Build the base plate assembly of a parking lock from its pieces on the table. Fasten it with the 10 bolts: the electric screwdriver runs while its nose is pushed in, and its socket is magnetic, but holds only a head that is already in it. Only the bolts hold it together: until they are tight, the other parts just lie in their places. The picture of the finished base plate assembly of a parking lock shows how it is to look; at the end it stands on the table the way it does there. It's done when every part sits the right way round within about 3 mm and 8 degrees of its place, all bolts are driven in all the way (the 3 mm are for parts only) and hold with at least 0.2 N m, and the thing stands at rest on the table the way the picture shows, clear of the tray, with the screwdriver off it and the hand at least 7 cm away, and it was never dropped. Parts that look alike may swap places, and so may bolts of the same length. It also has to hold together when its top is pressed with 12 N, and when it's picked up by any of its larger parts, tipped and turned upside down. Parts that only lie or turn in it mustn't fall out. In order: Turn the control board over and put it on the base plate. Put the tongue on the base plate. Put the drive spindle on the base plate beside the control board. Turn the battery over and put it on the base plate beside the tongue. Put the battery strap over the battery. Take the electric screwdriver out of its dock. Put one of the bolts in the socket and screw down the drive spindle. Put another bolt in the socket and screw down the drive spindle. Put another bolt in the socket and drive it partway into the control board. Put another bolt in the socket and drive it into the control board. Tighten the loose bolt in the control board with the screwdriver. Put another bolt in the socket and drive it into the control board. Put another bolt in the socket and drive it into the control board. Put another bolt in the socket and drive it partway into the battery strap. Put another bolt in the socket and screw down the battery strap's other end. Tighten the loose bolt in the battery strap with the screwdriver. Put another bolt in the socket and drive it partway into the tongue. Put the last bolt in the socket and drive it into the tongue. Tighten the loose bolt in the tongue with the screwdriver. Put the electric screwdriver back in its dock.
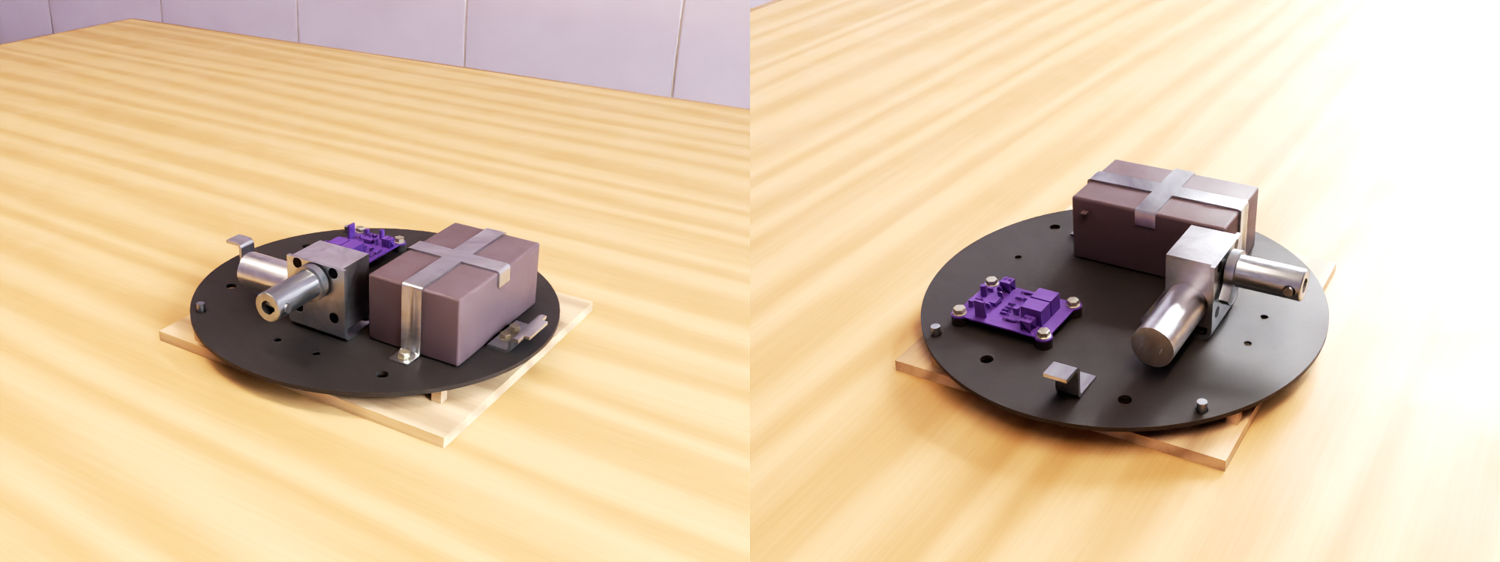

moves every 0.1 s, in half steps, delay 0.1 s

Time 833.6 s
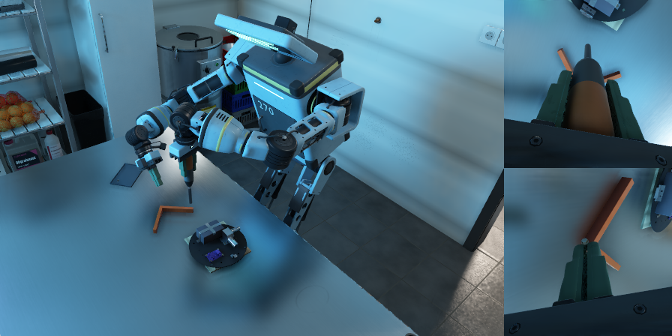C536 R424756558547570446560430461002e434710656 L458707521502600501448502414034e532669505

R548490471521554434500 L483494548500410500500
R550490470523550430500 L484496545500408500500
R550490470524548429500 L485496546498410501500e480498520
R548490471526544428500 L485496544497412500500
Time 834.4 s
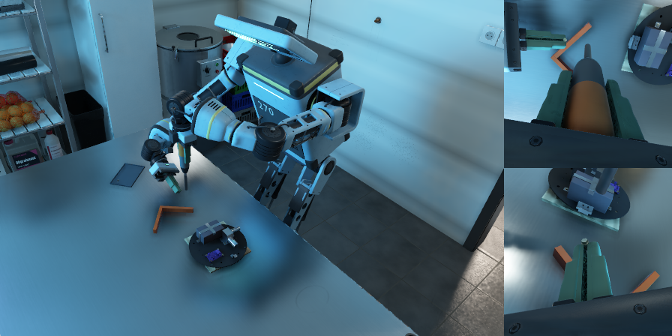C536 R445751545561535429445454430002e442721655 L453707539501600501561500421034e524667513

R542490476527522432500 L500498503500496500500
R531494482521516449500
R519494488513510468500
R509498496
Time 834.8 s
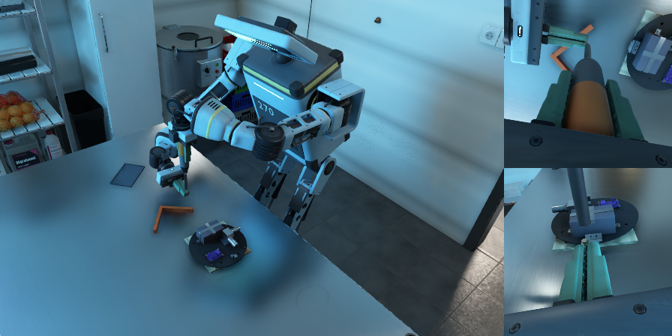C536 R453749540562521425424496436002e446725653 L452707540501600501564500423034e523667513

R503500498500500497500
R500500500500500500500
hold
hold
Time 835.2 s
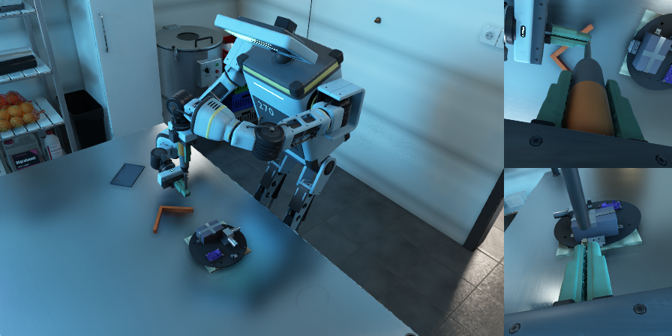C536 R453749540562519424423500436002e446726652 L452707540501600501564500423034e523667513

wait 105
L501502504497500500500
L500508507496498498500
L499512508496498498500
L499512506498500497500
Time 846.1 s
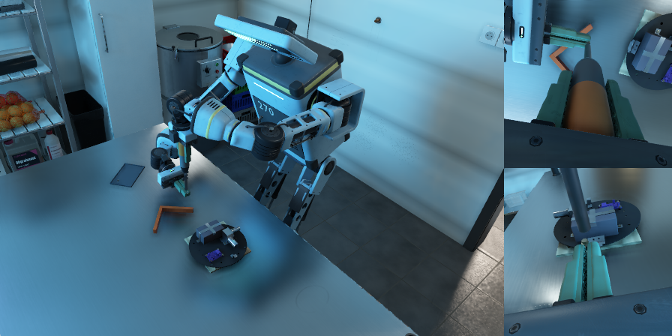C536 R453749540562519424423499436002e446726653 L452707540501600500564499423034e523668514

L502508503
L501504502
L500500500
hold
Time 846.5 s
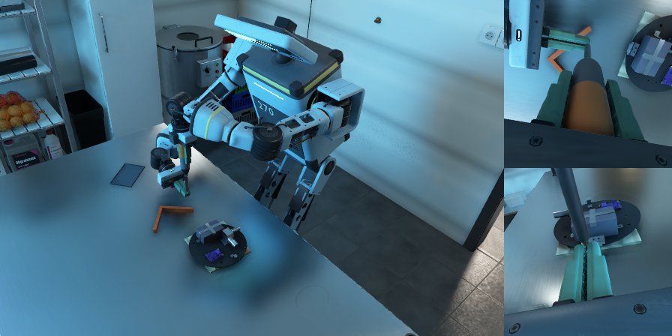C536 R453749540562519424423499436002e446726653 L453710541503600498565497424034e522669515

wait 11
L500500500500502500500
L502502499500514500500
L503502500500530500500
L500502500500546500500
